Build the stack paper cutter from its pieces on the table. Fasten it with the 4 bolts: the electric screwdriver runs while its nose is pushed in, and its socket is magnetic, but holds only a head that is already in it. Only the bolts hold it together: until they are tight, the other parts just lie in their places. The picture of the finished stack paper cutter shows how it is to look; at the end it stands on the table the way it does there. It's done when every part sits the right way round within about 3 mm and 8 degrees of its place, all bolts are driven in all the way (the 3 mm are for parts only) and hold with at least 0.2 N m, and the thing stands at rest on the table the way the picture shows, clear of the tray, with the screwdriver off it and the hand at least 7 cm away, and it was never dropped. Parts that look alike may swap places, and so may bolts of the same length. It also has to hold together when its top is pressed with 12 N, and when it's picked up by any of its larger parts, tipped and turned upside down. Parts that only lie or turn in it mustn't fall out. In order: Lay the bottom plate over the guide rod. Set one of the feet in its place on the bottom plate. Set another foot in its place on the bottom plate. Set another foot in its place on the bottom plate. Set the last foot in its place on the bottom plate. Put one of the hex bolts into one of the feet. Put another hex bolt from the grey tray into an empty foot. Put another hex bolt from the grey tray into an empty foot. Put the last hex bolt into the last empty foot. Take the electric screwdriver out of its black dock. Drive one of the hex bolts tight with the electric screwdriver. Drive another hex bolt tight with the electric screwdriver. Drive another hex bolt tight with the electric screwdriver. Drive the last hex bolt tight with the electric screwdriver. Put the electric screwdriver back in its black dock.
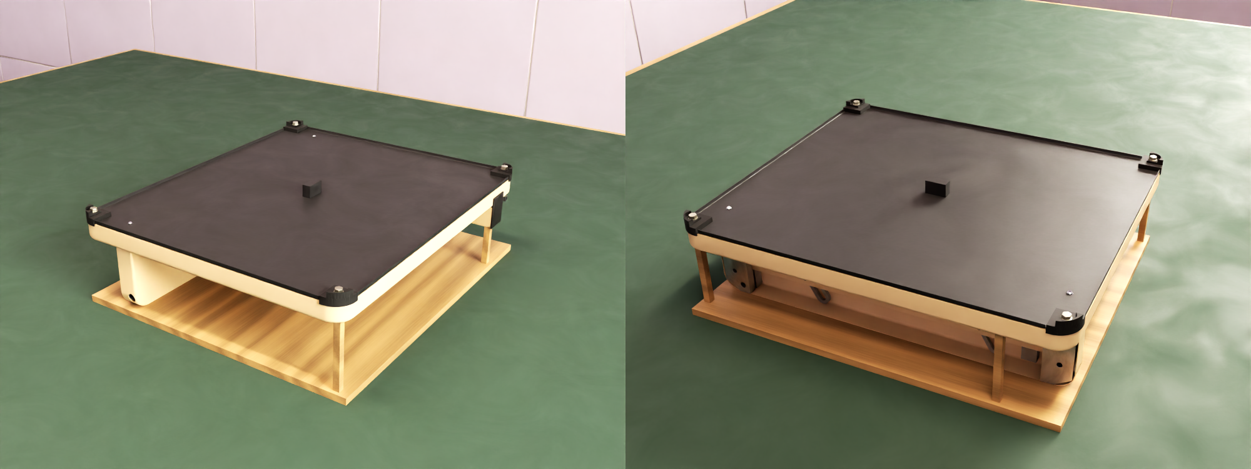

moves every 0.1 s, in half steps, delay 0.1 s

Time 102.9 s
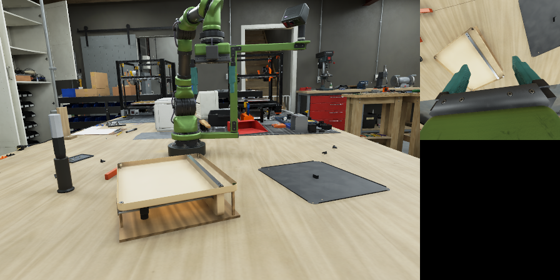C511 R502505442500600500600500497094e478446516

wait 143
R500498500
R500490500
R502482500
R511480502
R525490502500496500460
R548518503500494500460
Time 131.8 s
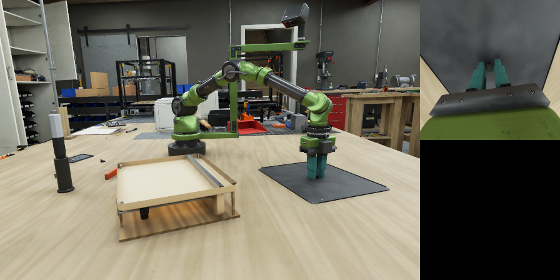C511 R582574449500600500596500529009e522487490

hold
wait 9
R498496500
R498486500
R500470500
R502450498498502500500
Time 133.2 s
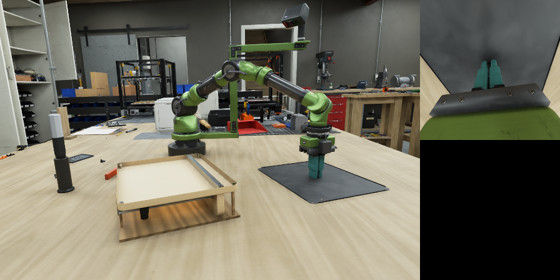C511 R581573449500600501596500528007e522486490

R495440497498508500500
R485444495500516498500
R472456492500524500500
R463464490500532500500
R460468489500536500500
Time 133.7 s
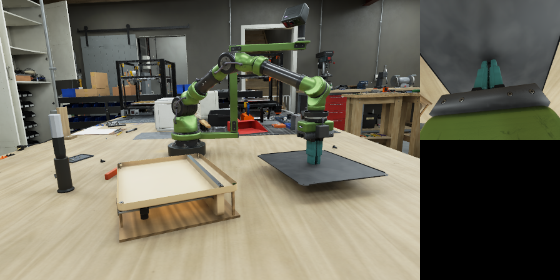C511 R577560448500600500599500515007e518478493

R458470487500536500500
R458468487500536500500
R458468487500538500500
R458468487500538500500
R458470487500536500500
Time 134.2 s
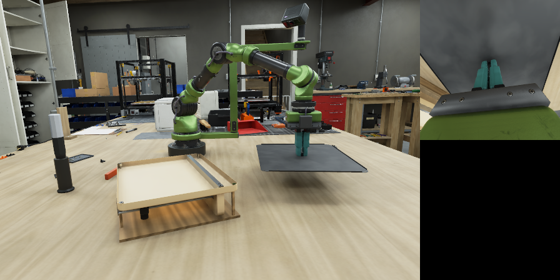C511 R567553445500600500599500483007e512471494

R457472483500536500500
R458476487500538500500
R456480488500538500500
R456482488500536500500
R455484484500536500500
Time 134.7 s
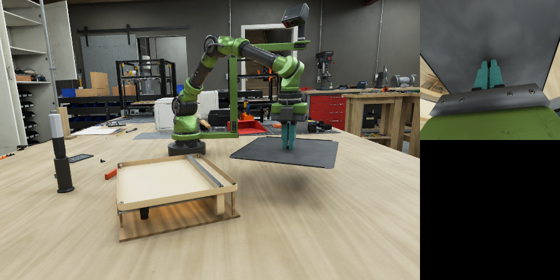C511 R554547441500600501585500447007e506464497

R456486486500536500500
R454490486500538500500
R451492485498536500500
R449494483498536502500
R451496485500536502500
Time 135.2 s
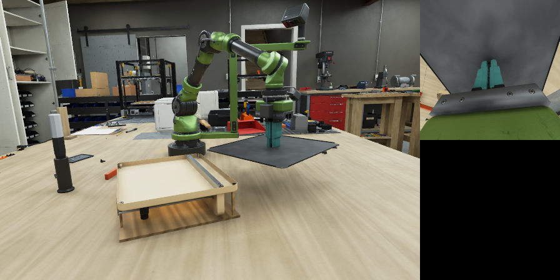C511 R542545437500600500562500422007e501461498

R452498486500538500500
R452498488500538500500
R452498488500536500500
R452498486500536500500
R451498485498538500500
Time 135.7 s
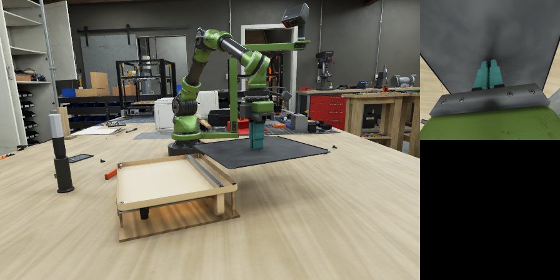C511 R529545433500600500531500405007e498459499

R449496485498538500500
R449496485500536500500
R449496485500536500500
R449498485500538500500
R449498485500538500500
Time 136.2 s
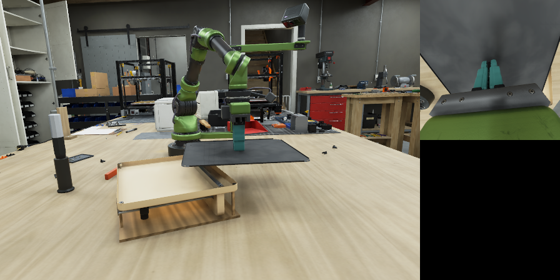C511 R516545429500600500496500400007e494458498

R449496485500536502500
R451496485500536502500
R451498485498536500500
R451500485498538500500
R452500486500538500500
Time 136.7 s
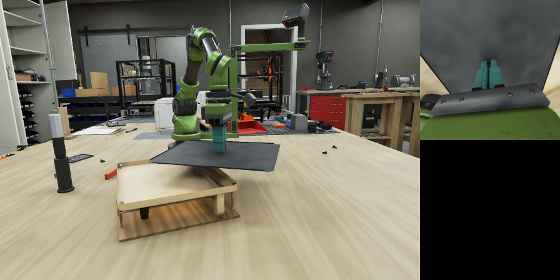C511 R503545425500600500463500407007e492458497

R450498487500538500500
R450498487500536500500
R452498486500536500500
R451498485500536500500
R452498486500536502500
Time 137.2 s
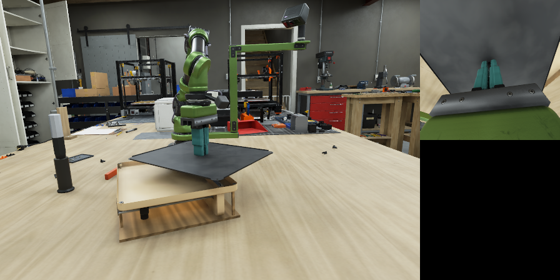C511 R491545422500600500435500424007e490459494

R452498486500538502500
R452498486498538500500
R449500485498536500500
R449502485500536500500
R456504486500532500500
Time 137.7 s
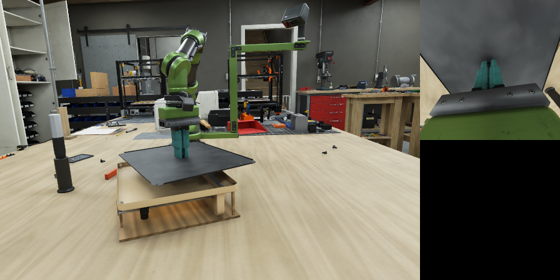C511 R478545418500600500413500451007e488461491

R471512490500522500500
R487516495500512502500
R496508499
hold
hold
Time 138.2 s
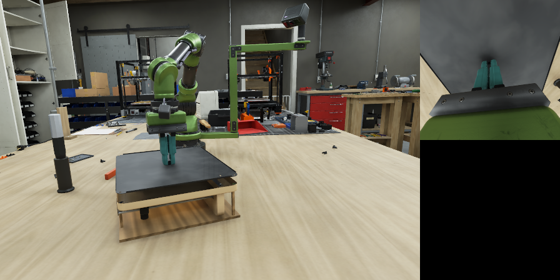C511 R471549416499600500406499467007e487464487

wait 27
R500500500
R500504498
R500512500
R500516502
R501516504
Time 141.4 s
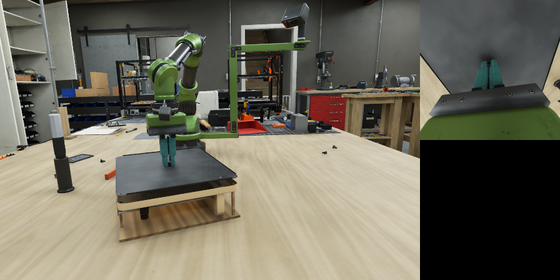C511 R471551416499600500406499467007e487465486

R498512502
R500508500
R500504500
R500502500
R498502500
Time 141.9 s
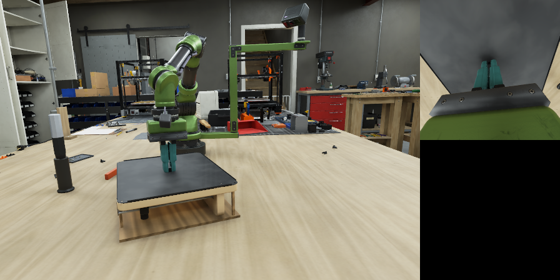C511 R471554416500600500406499467007e487465486

hold
R498502500500500500500
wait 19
R500504500500500500514
R500504500500500500512
hold
hold
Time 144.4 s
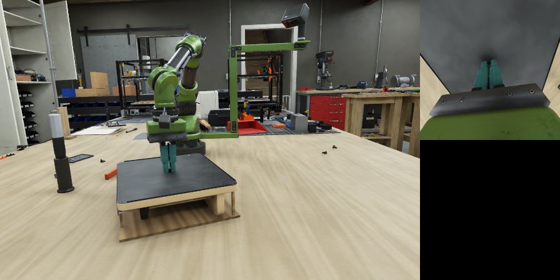C511 R471554416500600500405500467007e487465486

hold
hold
hold
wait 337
R498498498
R498490498
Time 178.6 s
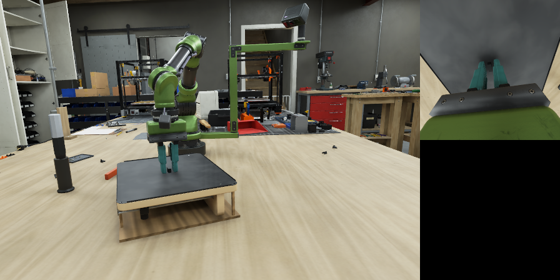C511 R471554416500600500405500467019e487465486

R497478505
R489466515498500498500
R473468533495502497512
R451478554491502498500
R438486570489504496500
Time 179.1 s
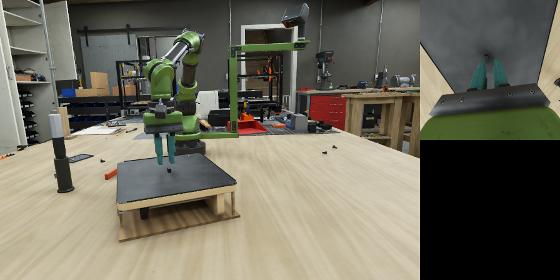C511 R466548421501600497405500468019e484458493

R434488577489504496500
R432490577489504496500
R432492577489502496500
R429494576489504496500
R429494574489504496500
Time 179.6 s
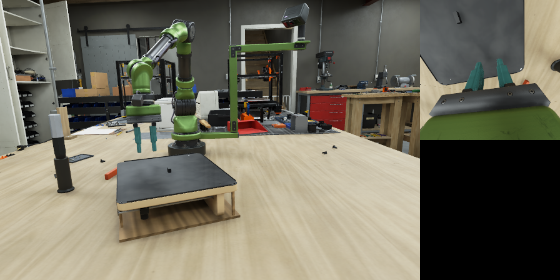C511 R448545441504599486404500471031e474448511

R428496570489504496500
R425496568489504496500
R425496567489504496500
R425498568489502496500
R425500568489502498500
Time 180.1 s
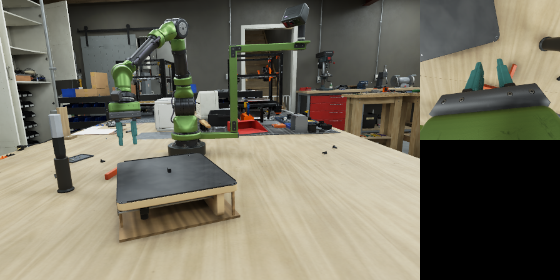C511 R430544458507597476403500474031e468445521

R425500568487504499500
R426502570487504497500
R428504570489504496500
R432508571489504496500
R435514573487502499500
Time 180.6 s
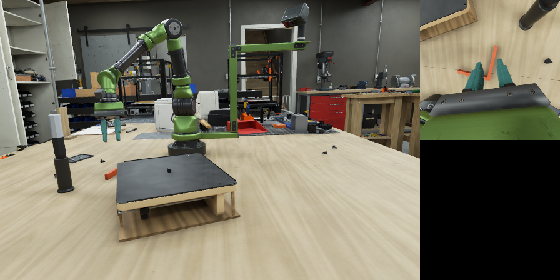C511 R409544478509593464402501478031e461445522

R437520576487502499500
R442526577489504498500
R446534578489504498500
R450542579487502499500
R456548578487502499500
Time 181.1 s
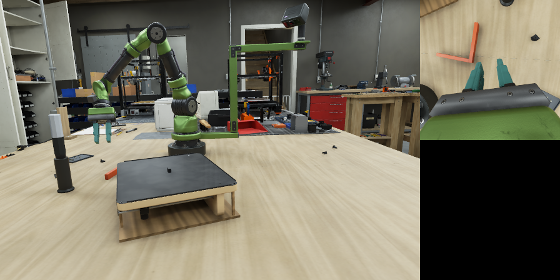C511 R395550496509588454402500481031e449449517

R460550577489504498500
R466550565491502498500e418548500
R478550546494502499500e430550491
R490546527496502501500e451542485
R496534509
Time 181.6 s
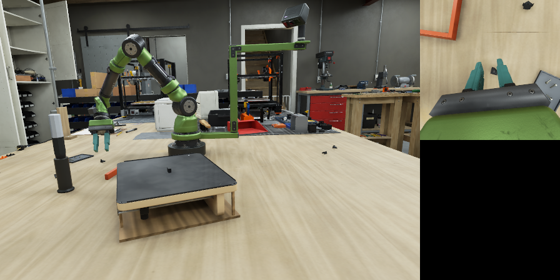C511 R385565515510583445401501483031e424463515

R498520500e486518485
R498508498
R500502500
hold
hold
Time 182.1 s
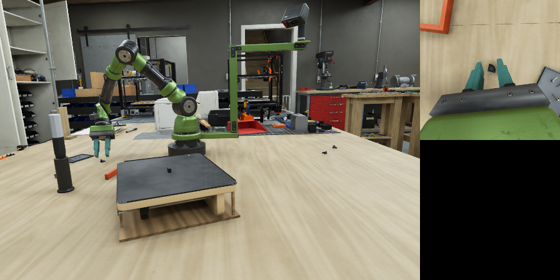C511 R384568515509583445401500484031e422466513

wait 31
R500502500500500500495
hold
R500506498500498500500e495510487
R500508498500498500505
R500512500500498500500e491516486
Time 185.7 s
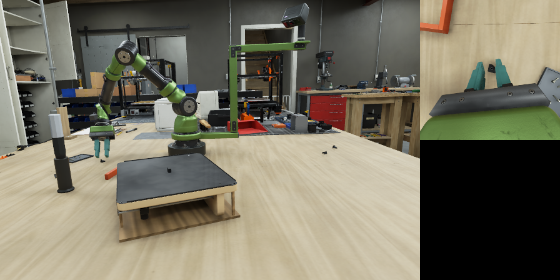C511 R384569515510583445401500483026e422467511

R500512502500498500500
R502514500
R502512500
R502510500500498500500
R500506500
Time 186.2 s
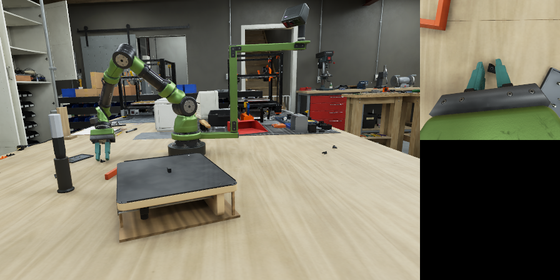C511 R385572515510583445402500482026e420470510

R500504500
R500504500
R500506500
R500500500
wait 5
R500500500500500500495
hold
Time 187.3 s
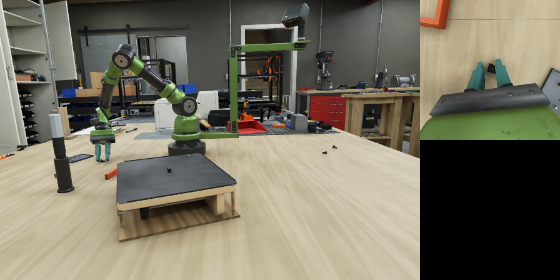C511 R385573515511583445402500481026e419470510

hold
R500500500500500500495
R500500500500500500495
hold
hold
R500500500500500500495
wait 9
R500496500
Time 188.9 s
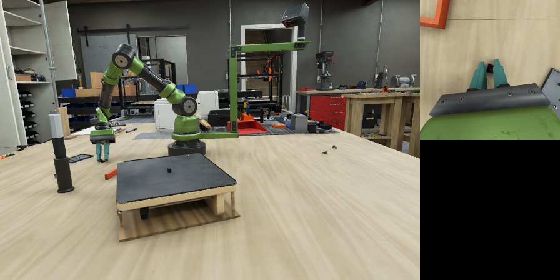C511 R385573515511583445402500481019e419470510

R500488500
R500474500
R500462500
R501454496
R502450491
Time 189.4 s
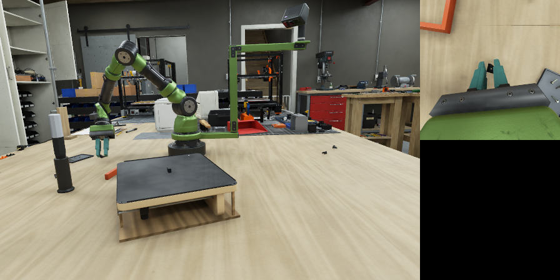C511 R385567515511583445402500481019e422467510

R508448480500498498500
R513448468500496498500
R520450454500494500500
R529450440500492500500
R535450428502490498500
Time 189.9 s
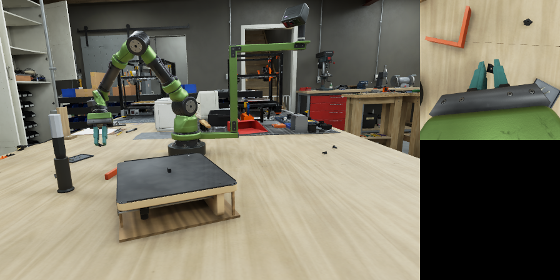C511 R389552505513583446403500477019e438456511

R533450423502488498500
R533452421500488498500
R535454420500490498500
R537458420500490498500
R538464417500488500500
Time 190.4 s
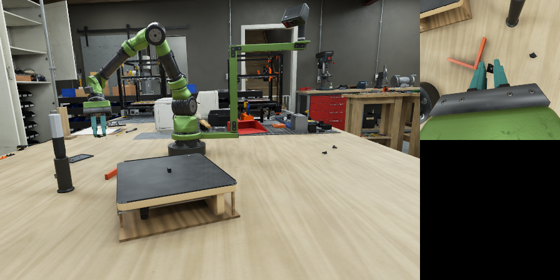C511 R398540486519583448405502469019e451451511

R542472414500488500500
R543482412500490498500e530500487
R544490408500490498500
R544498408500488498500
R544500408500488500500
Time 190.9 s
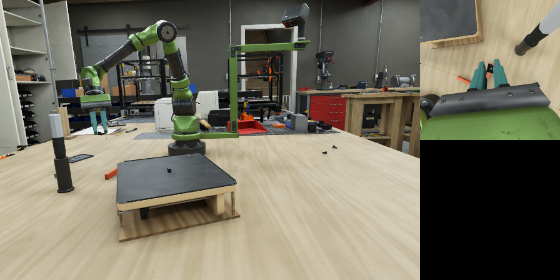C511 R409535463525583451409503459019e460449510

R542502408500490500500
R544502408500490498500
R542500408500490498500
R542498408502490500500
R544496406502490500500
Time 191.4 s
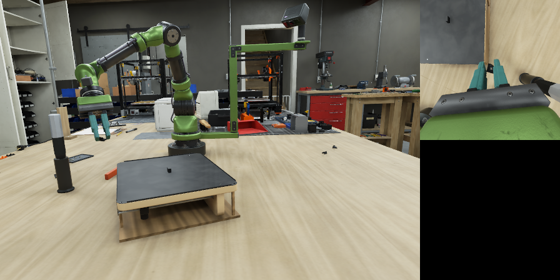C511 R421535438531584455414504450019e464453500

R542498408500490500500
R543500410500490498500
R543506410500490498500
R541512411500490500500
R541516411500490500500
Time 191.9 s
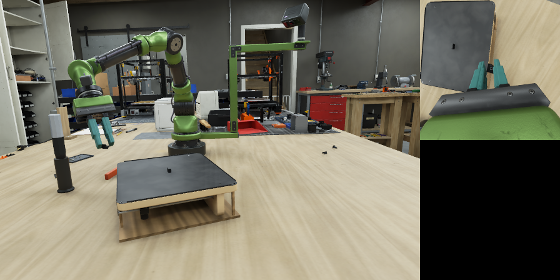C511 R432536414536584459419506442019e466461488

R541518411500490500500e504556446
R541522411500490498500
R541526409500488498500
R536526408498490500500
R537526409498490500500
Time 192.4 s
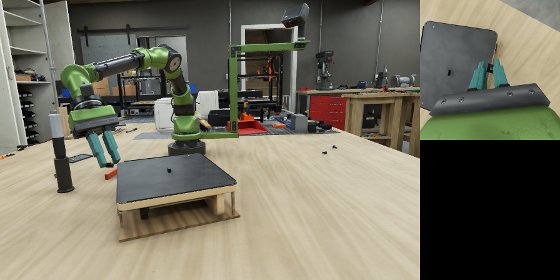C511 R444541390541584464426508434019e465477474

R529526430500492500500
R515530460
R504522483
hold
hold
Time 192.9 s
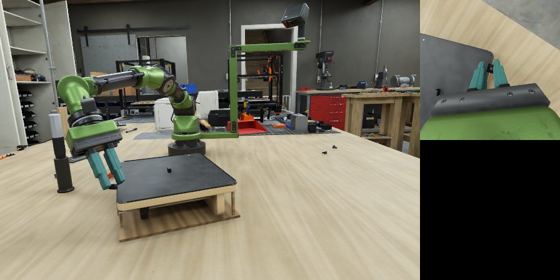C511 R449548377542584466429508430019e460494466

hold
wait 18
R503502497
R505504495
R506506492
R506506492
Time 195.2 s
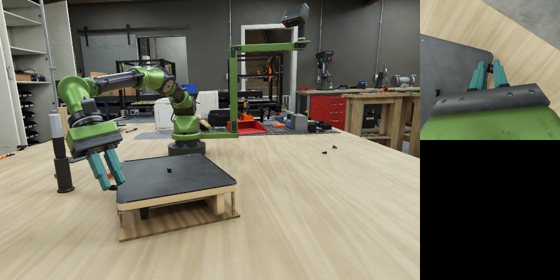C511 R450548377542584466429508430019e460494466

R508504492
R508504492
R508506492
R506506492500502500500
R506506490
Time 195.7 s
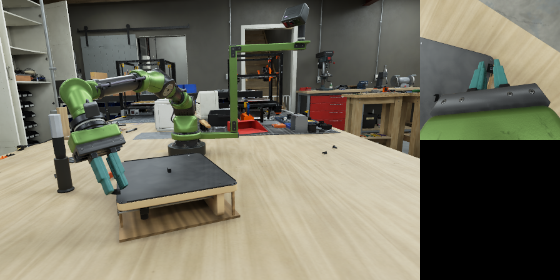C511 R452550374542584466428508431019e460497465

R506504490
R506504492
R506504492
R506504492
R506504492502502500500
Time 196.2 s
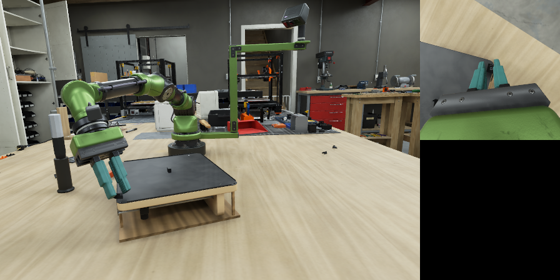C511 R453551372542584466428508431019e459501464

R506506492
R505506493
R503504495
R503504497
R502504498
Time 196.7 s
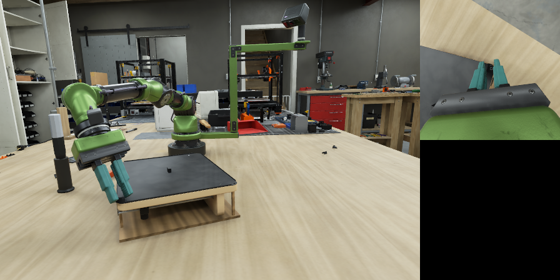C511 R455552371541585466427508432019e458504463

R502504500
R500504500
R500506500
R498508500
R500500500
hold
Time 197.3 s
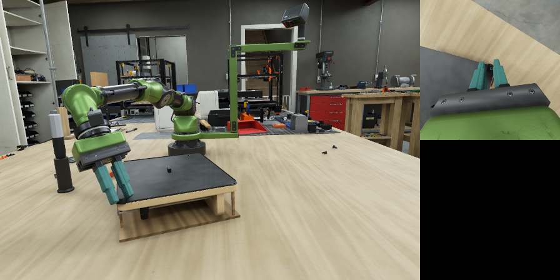C511 R455553370541584466427508432019e457505463

hold
R500500500
hold
hold
R500500500500500500515
R500500500500500500505
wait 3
R500498500
R502494502
R503494503
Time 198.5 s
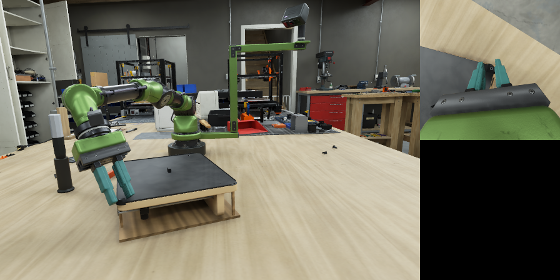C511 R455553370541584466427508432024e458504463

R503496505
R504500507
R505500505
hold
R504500501
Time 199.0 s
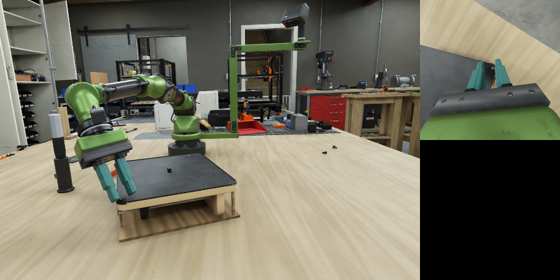C511 R456552372541585466427508432025e460500464

R502500500
R500500498
hold
hold
hold
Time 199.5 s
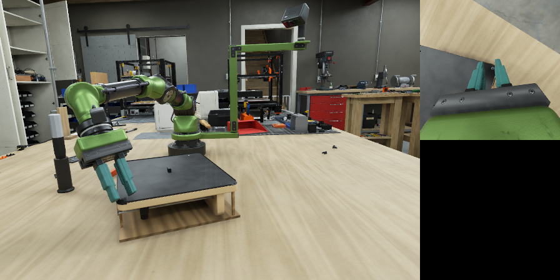C511 R456552371541585466427508432024e460501464

hold
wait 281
R500498498
R500488498
R503480503500496500500
R513470513500490500500
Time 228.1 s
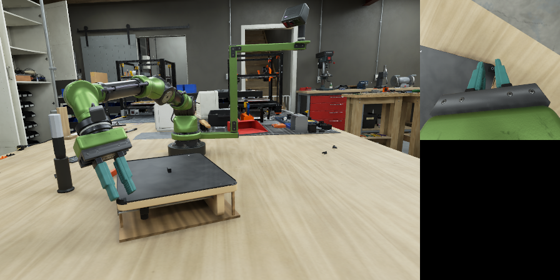C511 R456550371542584466428508432024e459502464

R531470530502476502513
R559480552503458505500
R576492571504444507500
R582496580504438507500
R580498580504436507500
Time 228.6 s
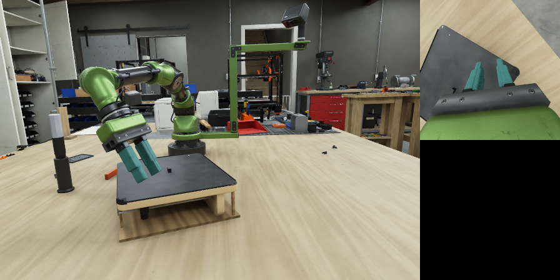C511 R469545383547587483454507411037e467492466

R580498580504434507500
R578498579502434508500
R578500579502436508500
R578502581500436508500
R578502581500436508500
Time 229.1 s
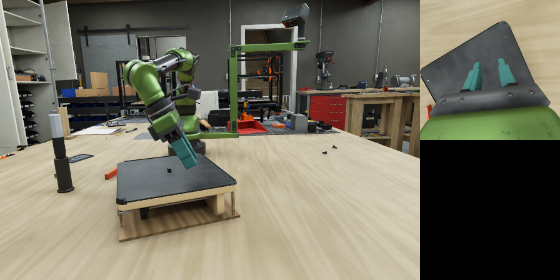C511 R491545406541590512516506401037e483478474

R580502578498434509500
R580500578497434507500
R577496577497436507500
R575496575495436505500e547472545
R574498573495436505500
